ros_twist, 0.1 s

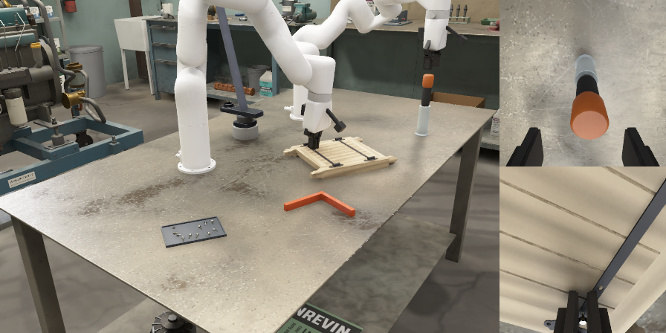R 334 -43 58, -11 1 -99, -10 -99 0, 6. L 556 384 271, 0 0 -100, -2 -100 0, 62. Camera 1088 -1303 596, -58 71 -39, 78 62 -3

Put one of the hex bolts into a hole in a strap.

right_twist: {linear: {x: 0.000, y: 0.000, z: 0.000}, angular: {x: 0.00, y: 0.00, z: 0.00}}
right_gripper: {position: 0.021}
left_twist: {linear: {x: 0.000, y: 0.000, z: 0.000}, angular: {x: 0.00, y: 0.00, z: 0.00}}
left_gripper: {position: 0.062}
